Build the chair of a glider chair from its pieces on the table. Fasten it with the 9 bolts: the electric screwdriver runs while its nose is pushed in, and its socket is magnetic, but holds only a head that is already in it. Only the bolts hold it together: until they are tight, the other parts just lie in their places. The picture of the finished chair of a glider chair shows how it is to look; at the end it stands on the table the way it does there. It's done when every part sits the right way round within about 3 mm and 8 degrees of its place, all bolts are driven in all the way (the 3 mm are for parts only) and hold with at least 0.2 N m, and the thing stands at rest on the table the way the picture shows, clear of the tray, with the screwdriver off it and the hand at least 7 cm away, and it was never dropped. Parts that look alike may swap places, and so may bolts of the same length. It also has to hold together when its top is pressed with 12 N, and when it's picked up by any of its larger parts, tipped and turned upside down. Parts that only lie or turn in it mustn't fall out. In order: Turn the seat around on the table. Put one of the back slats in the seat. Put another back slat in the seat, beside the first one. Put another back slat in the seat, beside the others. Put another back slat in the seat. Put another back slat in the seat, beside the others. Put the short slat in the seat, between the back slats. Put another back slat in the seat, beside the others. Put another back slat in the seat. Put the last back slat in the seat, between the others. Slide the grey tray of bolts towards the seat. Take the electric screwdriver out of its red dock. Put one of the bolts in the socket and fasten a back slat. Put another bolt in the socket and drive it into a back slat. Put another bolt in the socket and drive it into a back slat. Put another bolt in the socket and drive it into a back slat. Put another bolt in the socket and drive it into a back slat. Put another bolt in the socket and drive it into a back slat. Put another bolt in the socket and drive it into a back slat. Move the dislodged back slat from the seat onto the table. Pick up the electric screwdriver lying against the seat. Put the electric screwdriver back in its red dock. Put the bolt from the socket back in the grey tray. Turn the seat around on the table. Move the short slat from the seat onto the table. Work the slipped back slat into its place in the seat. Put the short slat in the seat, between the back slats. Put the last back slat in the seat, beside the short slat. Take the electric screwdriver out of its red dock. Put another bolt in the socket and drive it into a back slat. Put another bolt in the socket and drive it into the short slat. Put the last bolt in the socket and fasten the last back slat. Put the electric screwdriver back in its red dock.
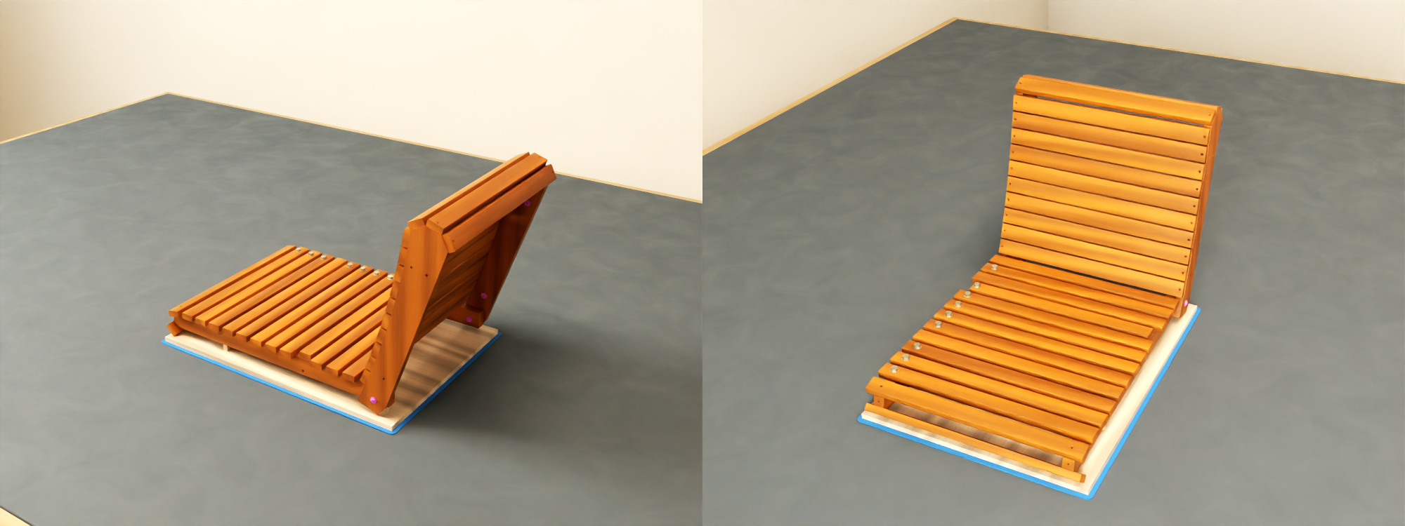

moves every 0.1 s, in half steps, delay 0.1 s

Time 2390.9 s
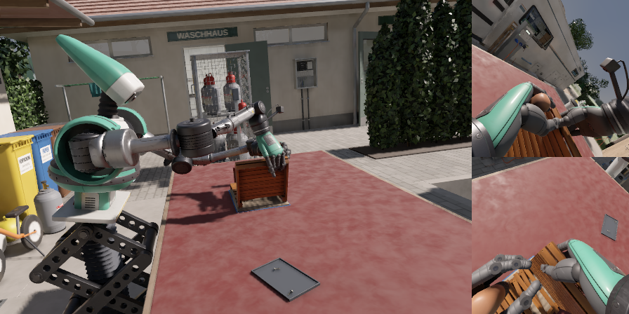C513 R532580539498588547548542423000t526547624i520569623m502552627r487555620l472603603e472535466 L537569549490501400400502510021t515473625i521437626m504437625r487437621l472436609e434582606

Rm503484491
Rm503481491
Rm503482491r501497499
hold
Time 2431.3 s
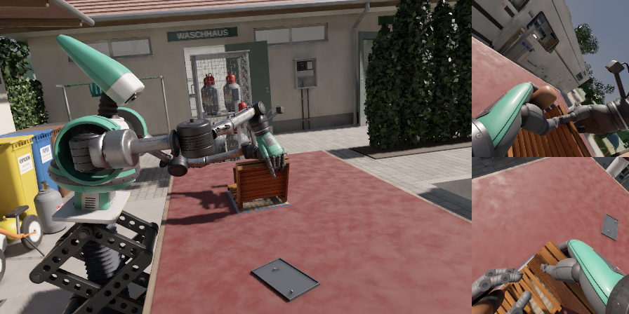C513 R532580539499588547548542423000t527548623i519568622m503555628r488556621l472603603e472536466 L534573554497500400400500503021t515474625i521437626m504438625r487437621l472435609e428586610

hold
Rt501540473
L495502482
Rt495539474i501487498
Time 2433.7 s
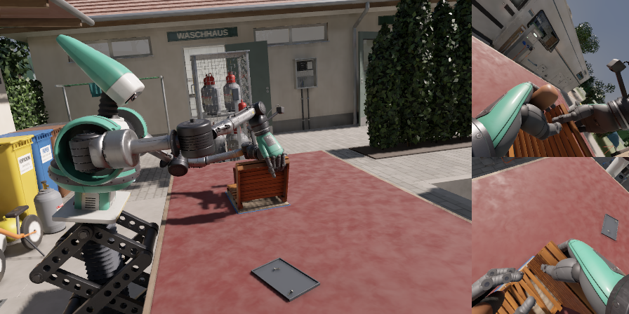C513 R532580538499588547548542422000t526548624i519568623m503555628r488554620l472603603e472536466 L534574554497501400400499503029t514481625i521437626m504438625r487437621l472435609e428586610

hold
hold
hold
hold
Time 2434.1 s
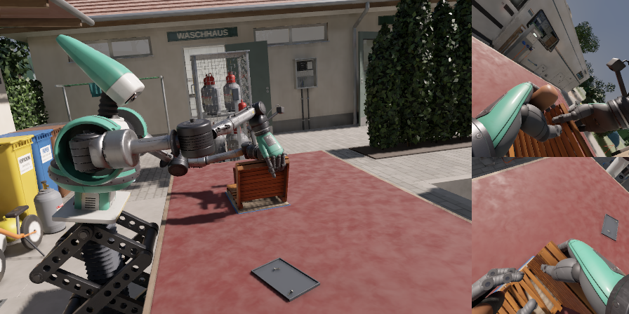C513 R532580538498588547548542423000t526548624i519568623m503555628r488554620l472603603e472535466 L534574554497502400400499503033t514485625i521437626m504438625r487437621l472435609e428586610

Rt497540474
hold
hold
hold
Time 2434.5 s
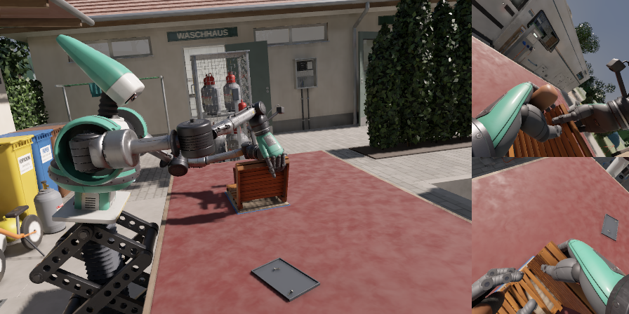C513 R532580538498588547548542423000t525548624i519568623m503555628r488554620l472603603e472536466 L534574554497501400400499503033t514486625i521437626m504438625r487437621l472435609e428586610

Lt501477500
hold
hold
hold
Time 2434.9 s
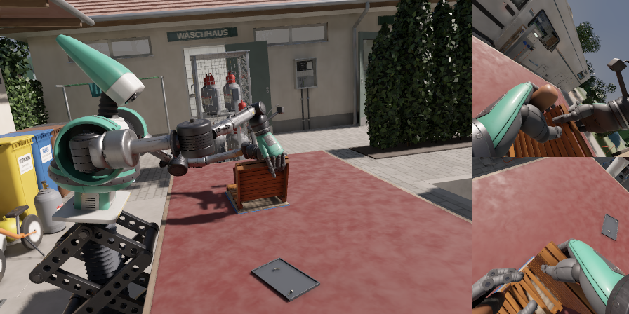C513 R532580538498588547548542423000t525547624i519568623m503555628r488554620l472603603e472536466 L534574554497502400400499503040t513492624i521437626m504438625r487437621l472435609e428586611

hold
hold
Lt503479500
hold
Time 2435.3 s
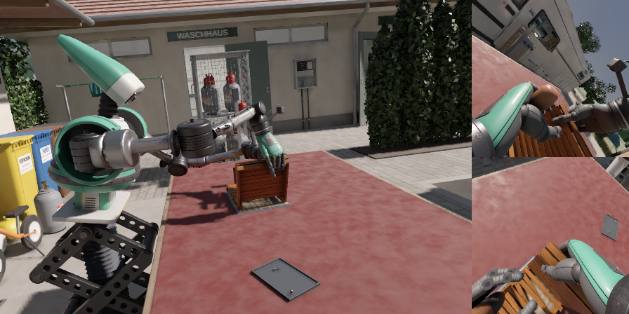C513 R532580538498588547547542422000t524547624i519568623m503555628r488554620l472603603e472536466 L534574554497501400400499503037t512490624i521437626m504438625r487437621l472435609e428586611

hold
hold
Lt501481500
Lt501482500
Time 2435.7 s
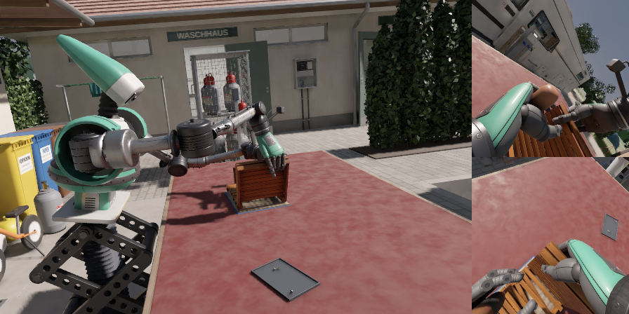C513 R532580538498588547547542423000t524547624i519568623m503555628r488553620l472603603e472536466 L534574554497501400400499503034t514486625i521437626m504438625r487437621l472435609e428586610

hold
hold
hold
hold
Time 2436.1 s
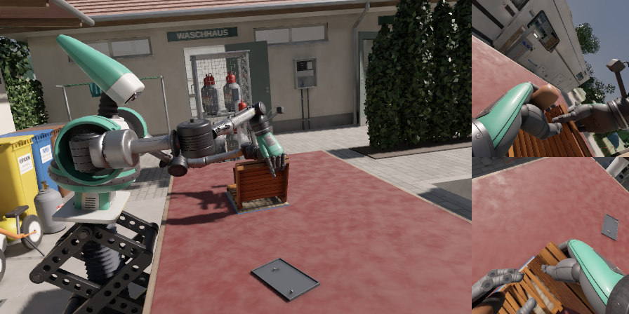C513 R532580538499588547547542422000t525547624i519569623m503555628r488553620l472603603e472536466 L534574554497501400400499503030t516483625i521437626m504438625r487437621l472436609e428586610

hold
hold
hold
hold
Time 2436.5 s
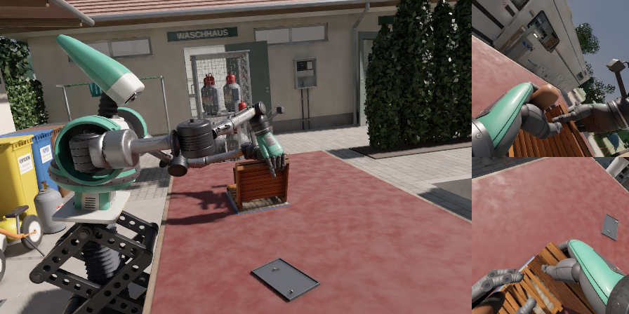C513 R532580538499588547547542422000t524547624i519568623m503555628r488553620l472603603e472536466 L534574554497500400400499503030t516482625i521437626m504438625r487437621l472436609e428586610

Lt499488499
hold
hold
hold
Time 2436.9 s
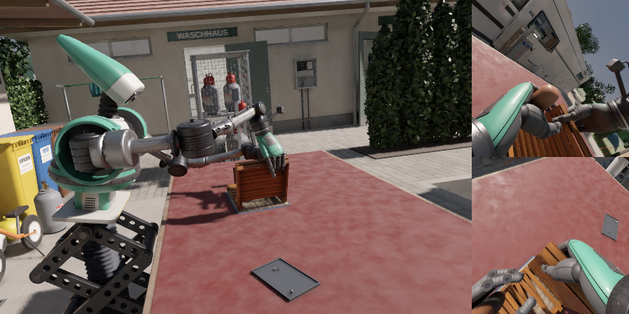C513 R532580538499588547547542422000t524548624i519569623m503555628r488553620l472603603e472536466 L534574554497500400400499503030t516482625i521437626m504438625r487437621l472436609e428586610

hold
hold
hold
hold
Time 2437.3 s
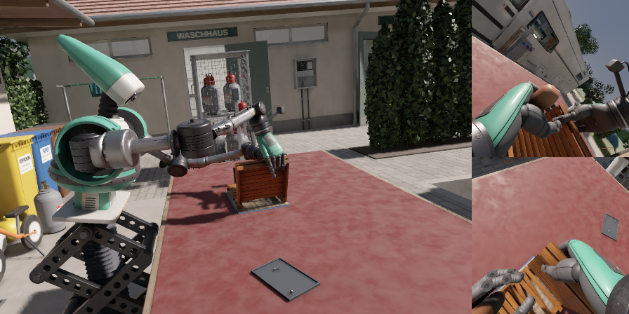C513 R532580538499588547547542422000t524548624i519569623m503555628r488553620l472603603e472536466 L534574554497500400400500503029t516481625i521437626m504438625r487437621l472436609e428586610

hold
hold
hold
Rt499540474
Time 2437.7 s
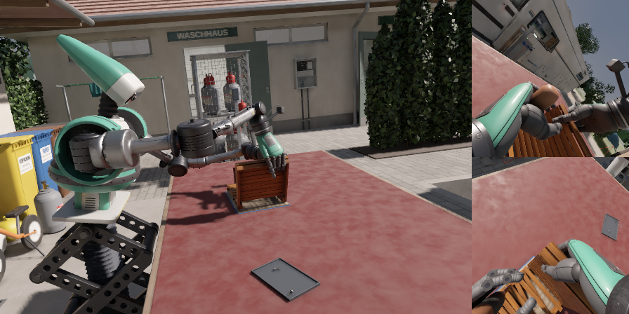C513 R532580538499588547547542422000t524548624i519569623m503555628r488553620l472603603e472536466 L534574554497500400400500503033t515485625i521437626m504438625r487437621l472436609e428586610

hold
Rt499540473
hold
hold
